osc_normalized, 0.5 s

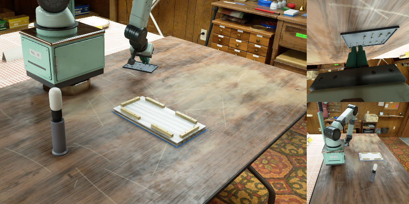R 106 368 51, -26 60 -76, -92 -40 -1, 6. Camera 1155 -823 655, -57 68 -46, 75 66 5

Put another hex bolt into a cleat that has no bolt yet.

[0.383, -0.251, 0.371, -0.387, -0.243, -0.184, 1.00]
